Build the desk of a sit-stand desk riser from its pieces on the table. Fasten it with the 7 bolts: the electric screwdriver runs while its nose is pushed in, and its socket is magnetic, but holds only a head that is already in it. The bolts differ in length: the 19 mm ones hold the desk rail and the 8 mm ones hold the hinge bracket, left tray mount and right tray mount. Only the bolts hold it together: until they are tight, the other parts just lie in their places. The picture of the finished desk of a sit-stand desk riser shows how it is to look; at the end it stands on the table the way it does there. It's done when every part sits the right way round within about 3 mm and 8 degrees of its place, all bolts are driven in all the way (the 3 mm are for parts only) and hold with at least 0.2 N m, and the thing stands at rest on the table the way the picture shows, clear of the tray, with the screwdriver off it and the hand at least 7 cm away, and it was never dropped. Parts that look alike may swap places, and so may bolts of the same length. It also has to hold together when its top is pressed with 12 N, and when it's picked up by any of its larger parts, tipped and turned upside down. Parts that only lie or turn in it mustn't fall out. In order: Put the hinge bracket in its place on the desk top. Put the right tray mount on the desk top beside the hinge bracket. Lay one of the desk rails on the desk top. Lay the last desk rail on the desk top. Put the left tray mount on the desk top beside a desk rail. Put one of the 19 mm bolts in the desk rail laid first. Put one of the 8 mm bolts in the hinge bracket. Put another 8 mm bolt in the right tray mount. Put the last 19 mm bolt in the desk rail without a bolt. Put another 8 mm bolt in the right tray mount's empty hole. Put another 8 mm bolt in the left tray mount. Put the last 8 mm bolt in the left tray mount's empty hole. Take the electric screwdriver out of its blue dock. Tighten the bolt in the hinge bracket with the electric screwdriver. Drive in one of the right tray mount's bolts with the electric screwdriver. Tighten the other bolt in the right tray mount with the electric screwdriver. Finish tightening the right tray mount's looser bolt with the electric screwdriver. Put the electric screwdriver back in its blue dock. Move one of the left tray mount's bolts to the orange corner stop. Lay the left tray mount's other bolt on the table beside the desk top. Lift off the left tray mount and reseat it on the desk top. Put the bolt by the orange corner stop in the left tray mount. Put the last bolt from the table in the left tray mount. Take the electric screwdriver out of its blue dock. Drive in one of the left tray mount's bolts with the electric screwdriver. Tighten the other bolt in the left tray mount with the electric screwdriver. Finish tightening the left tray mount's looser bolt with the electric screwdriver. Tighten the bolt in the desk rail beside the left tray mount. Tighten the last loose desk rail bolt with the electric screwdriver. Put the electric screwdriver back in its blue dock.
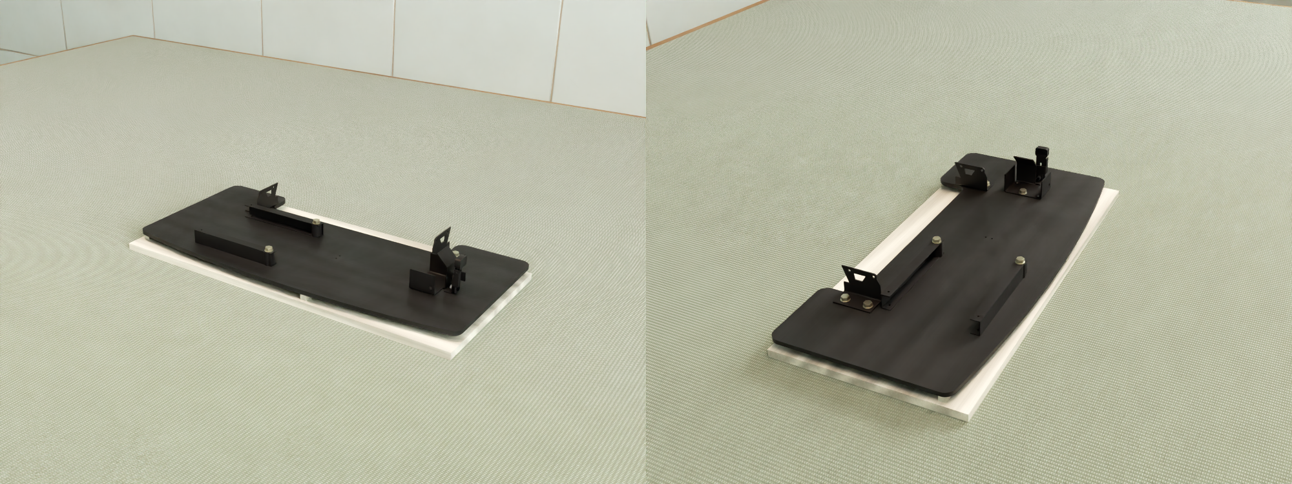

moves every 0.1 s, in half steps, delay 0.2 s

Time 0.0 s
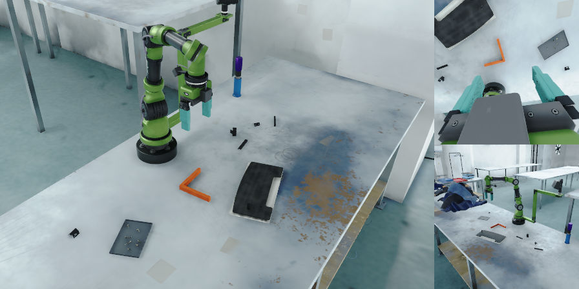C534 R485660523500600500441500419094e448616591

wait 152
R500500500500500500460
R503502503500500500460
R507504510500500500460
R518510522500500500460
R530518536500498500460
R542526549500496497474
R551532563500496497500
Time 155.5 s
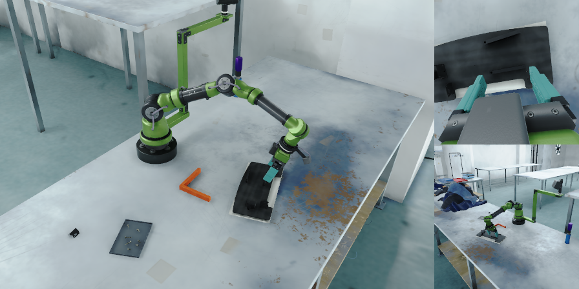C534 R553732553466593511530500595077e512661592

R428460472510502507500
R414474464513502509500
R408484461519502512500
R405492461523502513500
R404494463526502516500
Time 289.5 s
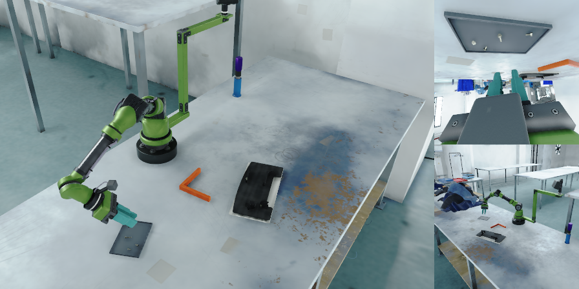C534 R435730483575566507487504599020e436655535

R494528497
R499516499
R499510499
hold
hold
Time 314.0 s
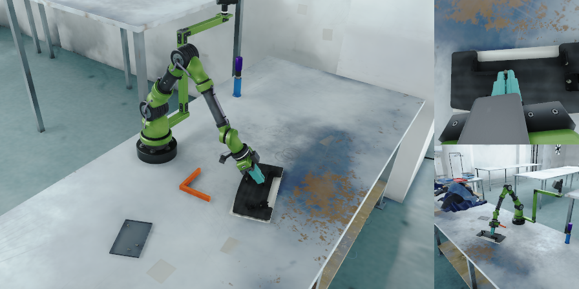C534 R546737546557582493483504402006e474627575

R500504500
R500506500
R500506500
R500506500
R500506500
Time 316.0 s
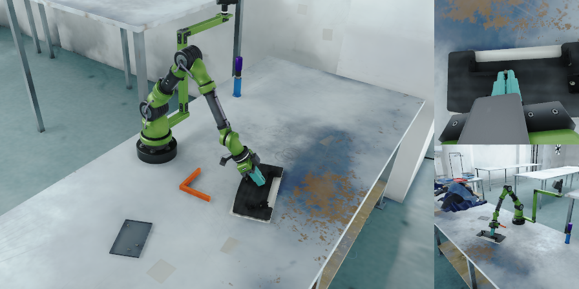C534 R546740546557582493483504402006e477629575

R500500500500500500514
R500500500500500500506
hold
hold
hold
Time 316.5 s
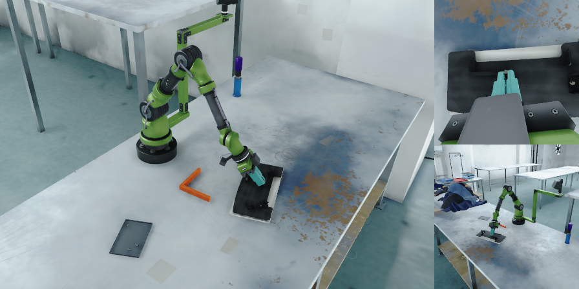C534 R546740546557582493483504402006e477629575

hold
hold
R500498500
R500492500
R500482500
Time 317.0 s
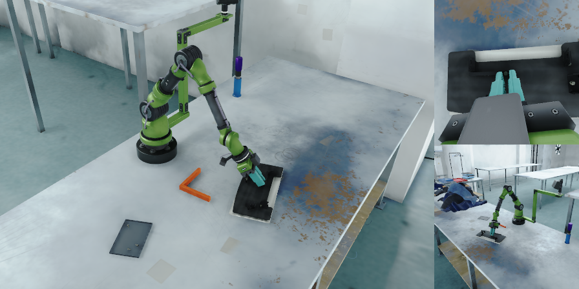C534 R546740546557582493483504402012e477629575

R500474500500500500520
R501474499
R501480499
R500488500
hold
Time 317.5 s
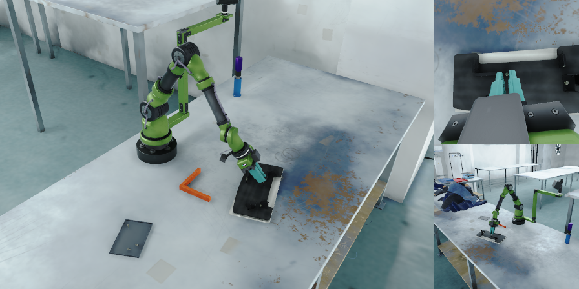C534 R546735545557582493482504402012e475626578

hold
hold
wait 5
Re506500508
hold
hold
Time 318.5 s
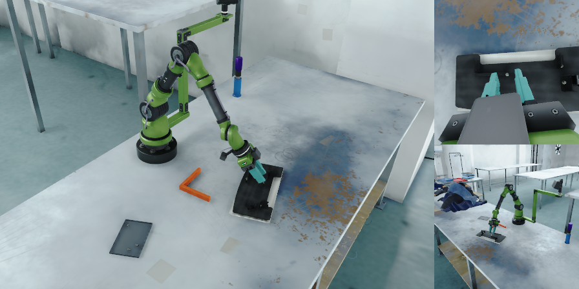C534 R546733545557582493482504402032e474626579

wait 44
R500500500500500500488
R499496499
R499488499
R491476495501502501500
R481462488503504500500
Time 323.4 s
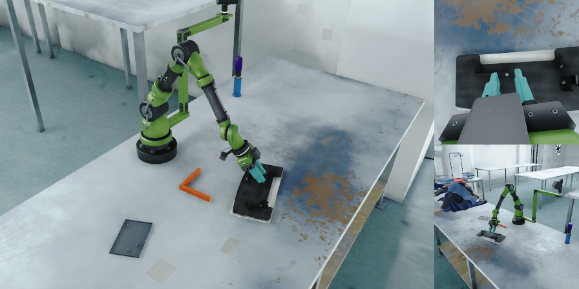C534 R546733545557582493482504402023e475626580

R462458473507510495500
R442462460513516495500
R427472452520526494500
R421484447526536489500
R420492445533544484500
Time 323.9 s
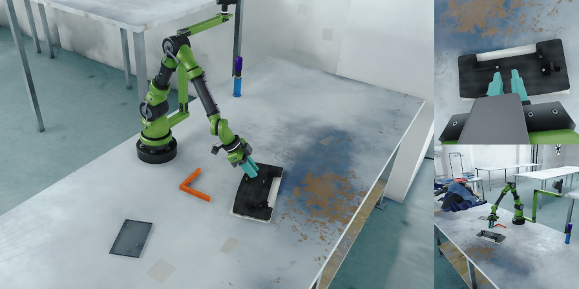C534 R536723538559581493473511404020e467621583

R420496445540550483500
R421500444546554483500
R421502441550556481500
R421502441552556480500
R420500442554556479500
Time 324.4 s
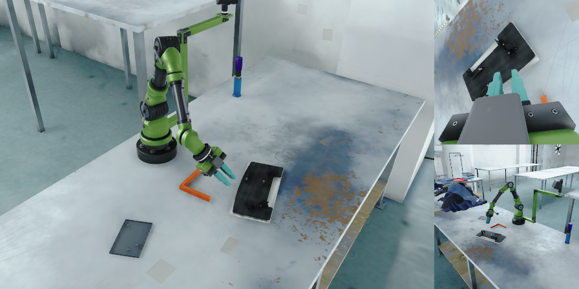C534 R513721523567573492440549437020e460621578

R420498442554554479500
R420498442556550478500
R423500445559548478500
R424500444560548479500
R421500444560546479500
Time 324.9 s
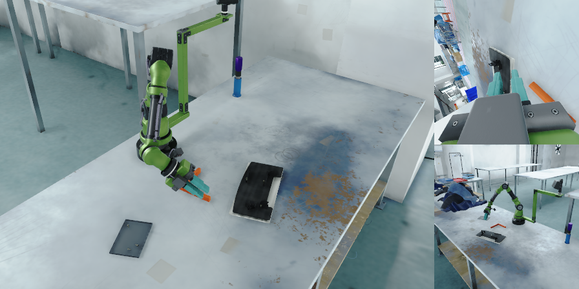C534 R491721507578563491438578506020e456626565

R416502444563544479500
R416502444563542479500
R417502443564542478500
R420504442564540478500
R421502444563536479500
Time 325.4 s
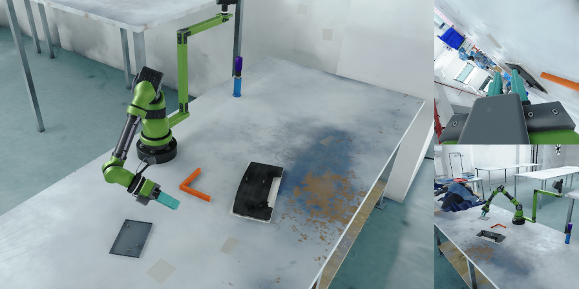C534 R468721492585551490470563572020e448637548

R420504445559532481500e456568454
R420512445552526482500e463580452
R424526446543520486500e468596452
R429540451532516489500
R446554464521512492500e466598472
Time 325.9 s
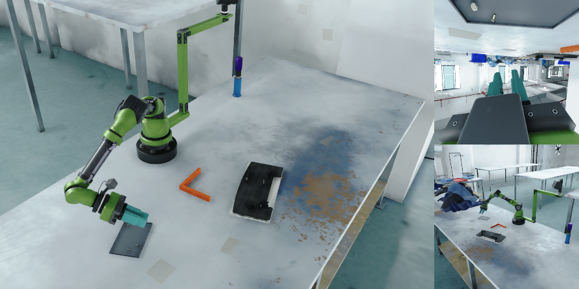C534 R446723476591540490504516599020e436656534

R465566476513508495500
R485556486
R494534495500502500500
R500518497
R501510499
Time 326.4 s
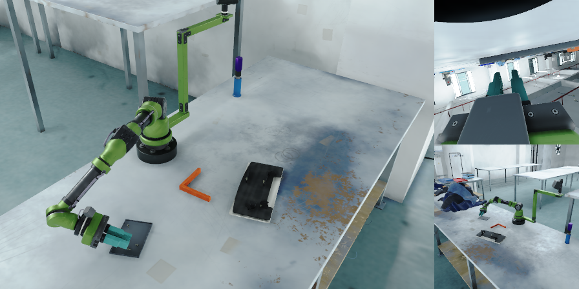C534 R435737469592537489512499599020e427680527

R500506500
R500502500
hold
hold
hold
hold
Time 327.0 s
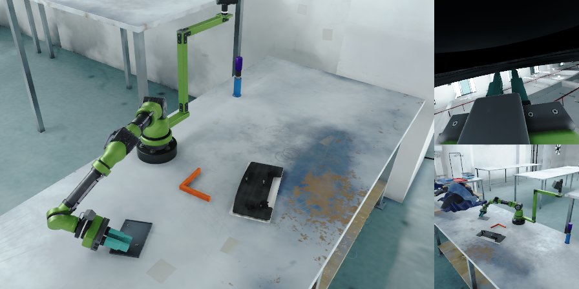C534 R435739469592537489512500599020e427682527

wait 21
R500500500500500500492
hold
hold
hold
hold
hold
hold
R500504500
R501506501
R501510501
